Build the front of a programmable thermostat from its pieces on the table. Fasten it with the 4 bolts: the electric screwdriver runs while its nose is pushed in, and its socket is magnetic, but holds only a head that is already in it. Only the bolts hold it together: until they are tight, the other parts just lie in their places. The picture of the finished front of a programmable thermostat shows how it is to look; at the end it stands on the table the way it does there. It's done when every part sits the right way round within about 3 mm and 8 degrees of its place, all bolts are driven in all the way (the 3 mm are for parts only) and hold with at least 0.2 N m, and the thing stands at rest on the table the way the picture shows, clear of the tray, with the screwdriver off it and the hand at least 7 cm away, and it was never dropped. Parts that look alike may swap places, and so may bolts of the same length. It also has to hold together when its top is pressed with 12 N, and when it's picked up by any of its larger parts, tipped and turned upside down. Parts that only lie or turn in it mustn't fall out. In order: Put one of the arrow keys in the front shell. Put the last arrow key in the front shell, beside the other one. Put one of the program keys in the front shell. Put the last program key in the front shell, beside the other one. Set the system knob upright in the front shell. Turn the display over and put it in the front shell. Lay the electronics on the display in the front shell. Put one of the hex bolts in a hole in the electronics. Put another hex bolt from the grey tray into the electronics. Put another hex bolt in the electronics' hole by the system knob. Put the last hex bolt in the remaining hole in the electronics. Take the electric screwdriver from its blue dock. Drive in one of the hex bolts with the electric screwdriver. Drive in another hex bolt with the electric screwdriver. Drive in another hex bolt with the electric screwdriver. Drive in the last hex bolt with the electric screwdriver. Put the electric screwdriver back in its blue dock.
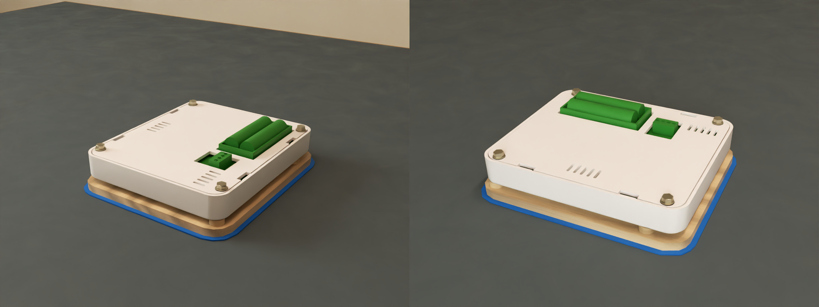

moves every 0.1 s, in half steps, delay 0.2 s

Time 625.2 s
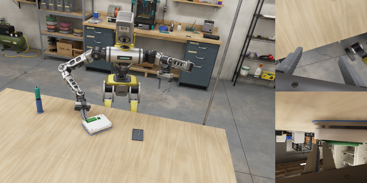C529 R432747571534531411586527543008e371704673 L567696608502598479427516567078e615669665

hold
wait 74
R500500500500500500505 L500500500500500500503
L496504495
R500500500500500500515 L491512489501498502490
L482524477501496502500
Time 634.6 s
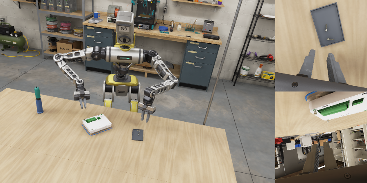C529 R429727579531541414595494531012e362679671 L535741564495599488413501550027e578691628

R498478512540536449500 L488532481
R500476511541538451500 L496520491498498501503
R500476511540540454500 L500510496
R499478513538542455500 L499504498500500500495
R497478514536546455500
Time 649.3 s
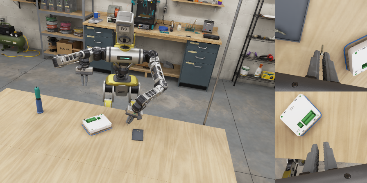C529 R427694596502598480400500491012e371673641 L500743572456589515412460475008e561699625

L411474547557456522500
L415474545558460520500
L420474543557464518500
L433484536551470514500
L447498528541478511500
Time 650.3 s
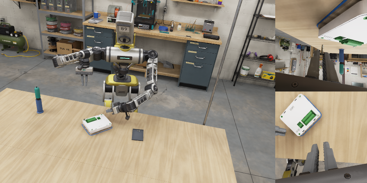C529 R427694596502598480400500491012e371673641 L469740588424552538449487415008e547709630

hold
hold
hold
hold
hold
hold
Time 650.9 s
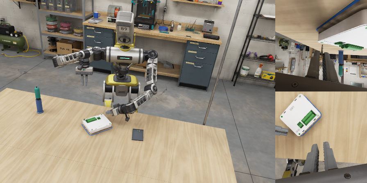C529 R427694596502598480400500491012e371673641 L469741588424552538449487415008e546710630

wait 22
L496500502
L489500505
L477502512
L464504517
L458504519502498499500
L458502519501498497500
L466506518
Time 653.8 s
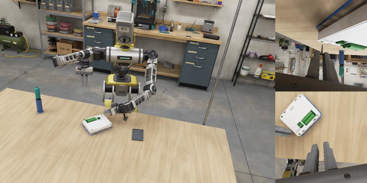C529 R427694596502598480400500491012e371673641 L462742591424552538449487415008e543711631

L477508512
L490508506
L499508503
L501506502
L500506500
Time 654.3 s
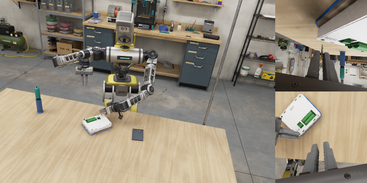C529 R427694596502598480400500491012e371673641 L456743594424553538449488415008e540712632

L500506500
L500508500
L500506500
L500506500
hold
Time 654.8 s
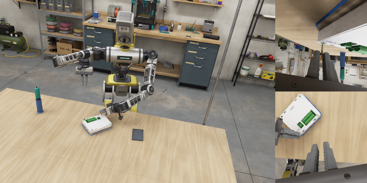C529 R427694596502598480400500491012e371673641 L456745594424553538449488415008e540712632

L498504501
L498502501501500502500
L498502501502500506500
L498500501506500510500
L502500499510500520500
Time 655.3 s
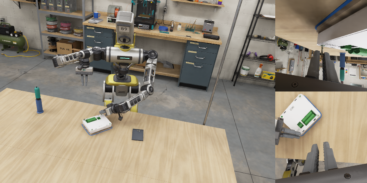C529 R427694596502598480400500491012e371673641 L456746594423552538450488415008e540713633

L502502499512500523500
L502504499510500520500
L502504499508500514500
L500504500504500509500
L500504500502502506500
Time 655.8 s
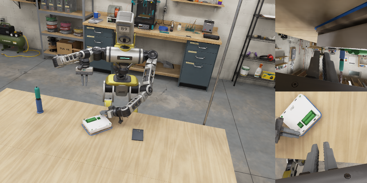C529 R427694596502598480400500491012e371673641 L457747594416535541452487413008e537713633

L500504500
L500504500501500502500
hold
hold
hold
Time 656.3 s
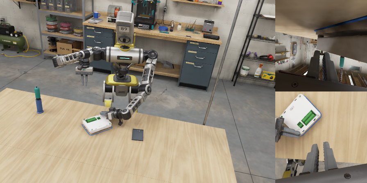C529 R427694596502598480400500491012e371673641 L457747594415532542452486413008e535713633

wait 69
L500500500500500500505
hold
L500500500500500500514
hold
L500500500500500500488
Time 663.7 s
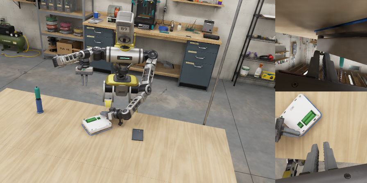C529 R427694596502598480400500491012e371673641 L457748594415532542452486413022e536713633

hold
hold
hold
hold
hold
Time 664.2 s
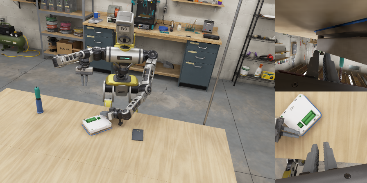C529 R427694596502598480400500491012e371673641 L457748594415532542452486413010e536713633

L500498500500500500505
L504494498
L511486495
L517472493500500500497
L520460492
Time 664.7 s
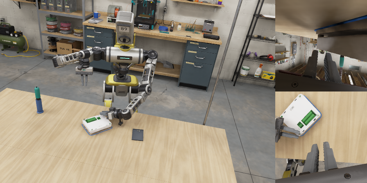C529 R427694596502598480400500491012e371673641 L458746593415532542452486413015e537713633

L524452490494502500500
L528452489486506502500e534490488
L531460485473512502500
L536472483460516503500
L542488481448522506505
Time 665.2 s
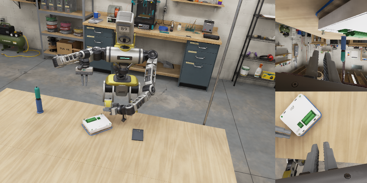C529 R427694596502598480400500491012e371673641 L466734590417537542447473419012e544711631

L547502479438528506503
L551510477436534507500
L552514475437536504500
L552514475439538503500
L556514477439542503500
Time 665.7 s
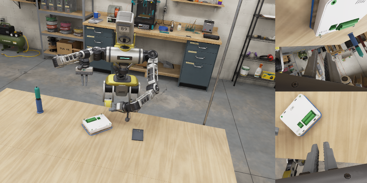C529 R427694596502598480400500491012e371673641 L477735585425554538434439457015e551707628

L556512477441544502500
L556512477442546502503
L554512478444550501500
L555512476448550499500
L553510476450552499500
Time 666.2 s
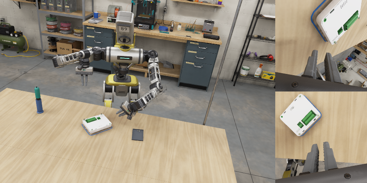C529 R427694596502598480400500491012e371673641 L492738579439572532431431523018e557702626

L554510478451554496500
L553510476453558495500
L555510476457560494500e520476492
Re499496503 L555510476458560493506
L556510477460562492504
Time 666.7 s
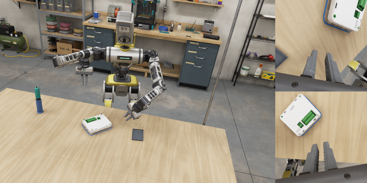C529 R427695596502598480400500491012e371674641 L508741571458588523461460583019e562697624

L554508478464564491500
L554510478466564490500
L555508476469566489500
L555508476471566488500
L551512477476560488500
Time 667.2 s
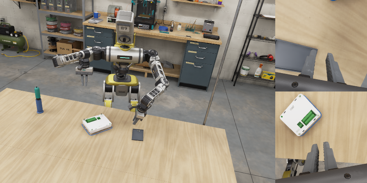C529 R427694596502598480400500491012e371673641 L521743566475596514509488599022e566692624

L544518482480554489500
L532522487487542490504
L519522492491528493500
L509518496494514496497
L502516499
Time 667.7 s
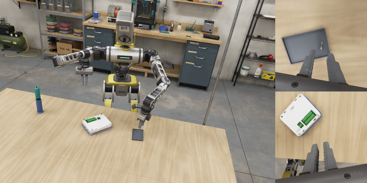C529 R427694596502598480400500491012e371673641 L531748562489599506549500587026e568691624

hold
L498504501
L500500500500500500500
hold
hold
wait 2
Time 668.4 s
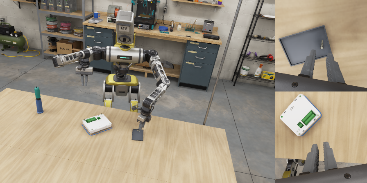C529 R427694596502598480400500491012e371673641 L532750562489599506551501586023e568692624

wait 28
L500500500500500500503
L500502500500504500500
L500506500500506500493
L498512501500512500500
L498518501500518500497
L498522501500520500500
L498524501500518500500
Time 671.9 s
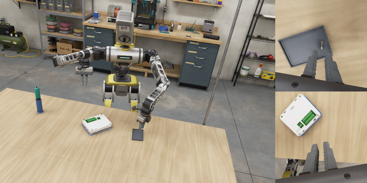C529 R427694596502598480400500491012e371673641 L531752562490599507559501581014e566692624

L498522501500514500500
L498520501
L498516501500502500500
L498510501500502500503
L500504500
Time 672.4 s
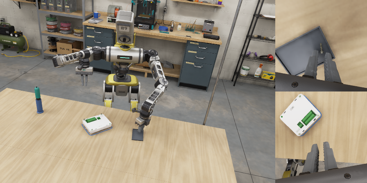C529 R427694596502598480400500491012e371673641 L531758562491599508567501575014e564694624

L500502500500500500496
hold
L500500500500500500487
hold
hold
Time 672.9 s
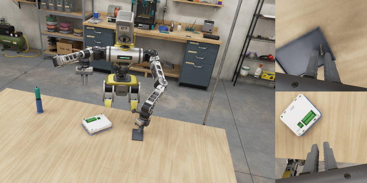C529 R427694596502598480400500491012e371673641 L531758562491599508567501574008e563694624

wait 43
L500496500
L498490501
L494480502498502501500
L488472503493508503500
L478466505484518504500
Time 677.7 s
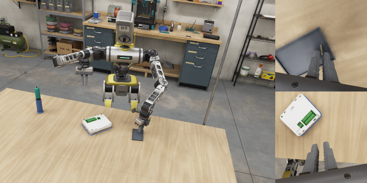C529 R427694596502598480400500491012e371673641 L530756562491599507567501574008e564693624

L467464509477530507500
L454468514469542508500
L445474520463550509500
L438478523457554506500e541510522
L437480521454556504500
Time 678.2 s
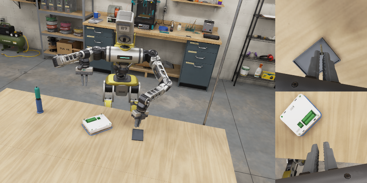C529 R427694596502598480400500491012e371673641 L519747566483597484588523542008e574695628

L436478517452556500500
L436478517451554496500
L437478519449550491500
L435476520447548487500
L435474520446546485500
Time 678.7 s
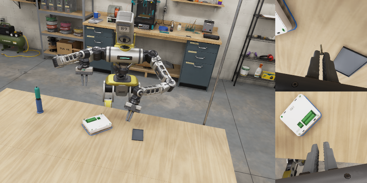C529 R427694596502598480400500491012e371673641 L502741571471584453596524484008e580697632

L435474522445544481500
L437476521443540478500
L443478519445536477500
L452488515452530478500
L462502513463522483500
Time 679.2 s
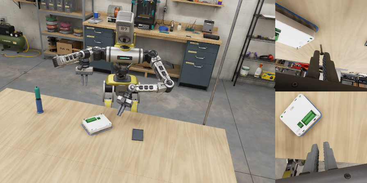C529 R427694596502598480400500491012e371673641 L486735576463560429583487446009e577699632

L474516511475514486500
L485528506486508493500
L494528500
L500522500497500499500
L500512500
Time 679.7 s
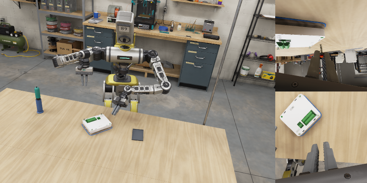C529 R427694596502598480400500491012e371673641 L481740578461551424576471442008e573703632

L500504500500500500500
hold
L502500499
hold
hold
hold
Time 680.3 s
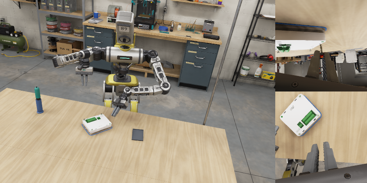C529 R427694596502598480400500491012e371673641 L481741578461551423576471442008e573704633

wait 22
L499500498
L497500493
L491500484
L485500469501500497500
L482502460
L480504456501502497500
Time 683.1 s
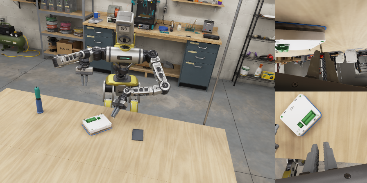C529 R427694596502598480400500491012e371673641 L479741575461552423576470442008e570703631

L484506461
L489508472
L492510486
L498508494
L499506498
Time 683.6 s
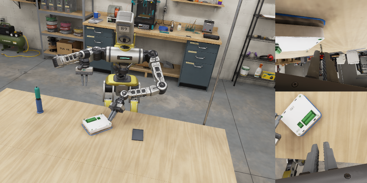C529 R427694596502598480400500491012e371673641 L475743566461552424575470441008e565702628

L500506500
L501506502
L503506501
L502506499
L500506500
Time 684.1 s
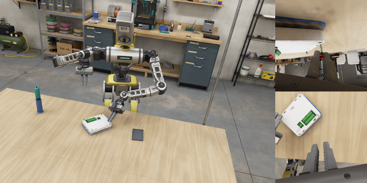C529 R427694596502598480400500491012e371673641 L475745566461552424575470441008e565703628

L497504499
hold
L499502498
L499500498496500502500
L501500497491500504500
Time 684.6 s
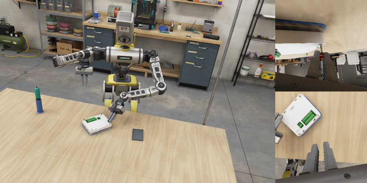C529 R427694596502598480400500491012e371673641 L475746566461552424575470441008e564703629

L503500501483500507500
L503502503479500511500
L503504503480500510500
L503504503486500508500
L502504504491500504500
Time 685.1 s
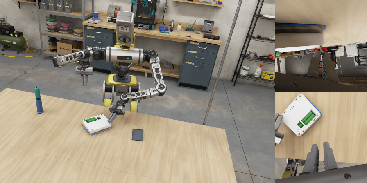C529 R427694596502598480400500491012e371673641 L475746566458539418577467445008e565709633

L501506502494500502500
hold
L500502500
hold
hold
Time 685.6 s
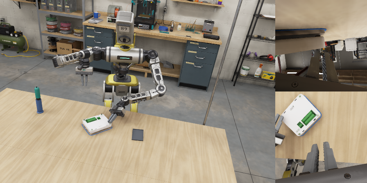C529 R427694596502598480400500491012e371673641 L475747567457534416578466447008e566712636

hold
hold
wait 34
L500500500500500500505
hold
L500500500500500500514
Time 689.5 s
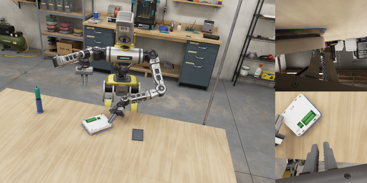C529 R427694596502598480400500491012e371673641 L475747567457534416578466447008e566712636

hold
L500500500500500500488
hold
hold
hold
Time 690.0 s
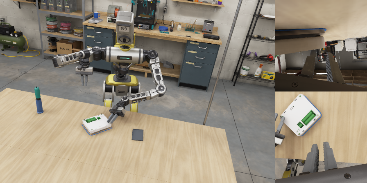C529 R427694596502598480400500491012e371673641 L475747567457534416578466447010e566712636

hold
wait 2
L503494503500500500505
L506486509
L508474514500500500496
L510462520
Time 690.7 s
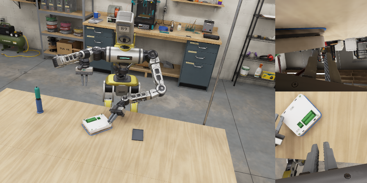C529 R427694596502598480400500491012e371673641 L476745567457534416578466447015e567711636

L510452520
L507446517
L504452509
L501464502
L500478500
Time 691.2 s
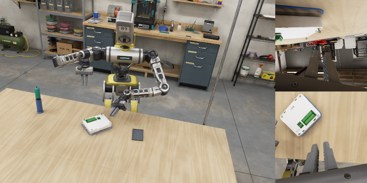C529 R427694596502598480400500491012e371673641 L478733572457534416578466447012e572707634

hold
hold
hold
hold
hold
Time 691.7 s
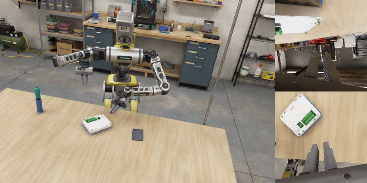C529 R427694596502598480400500491012e371673641 L478731572457534416578466447012e572705633

L500500500
R500490500e498486501 L500490500
R500476500e498472501 L500474500e501480502
R500460500e499458503 L502458499e499462503
R500448500e499446503 L500450500e499448503
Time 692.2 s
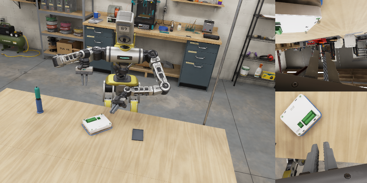C529 R427691596502598480400500491012e371671641 L478727572457534416578466447012e572704633

R500442500e499440503 L500442500e498440501
R500438500e501438502 L500438500e499436503
R500440500e501440502 L500440500e498436505
R500446500e501446502 L500446500e497440508
R500458500e501456502 L500458500e496448510
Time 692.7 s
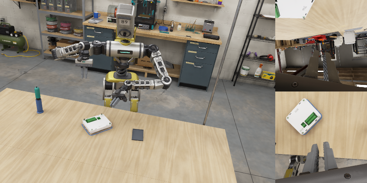C529 R427677596502598480400500491012e371655641 L478713572457534416578467447012e572689632

R500472500 L500472500e496464512
R500488500e501488502
hold
hold
hold
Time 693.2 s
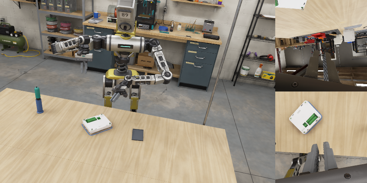C529 R427670596502598480400500491012e371648641 L478707572457534416578466447012e572682633

hold
hold
hold
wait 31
R500500500500500500505
R491504499500504500500 L504496500504498505500
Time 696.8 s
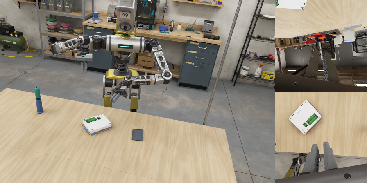C529 R427670596502598480400500491012e371649641 L478706572457534416578466447012e572682633

R478508500502510499500e485486526 L512494504509494511500
R458514502503518497500 L523492508519488520500
R436520502504524494506 L533488512527482530500e524508516
R416528501507532495500e468488571 L544488517535474540500
R403532500509538494506 L551480518540468546500e534512525
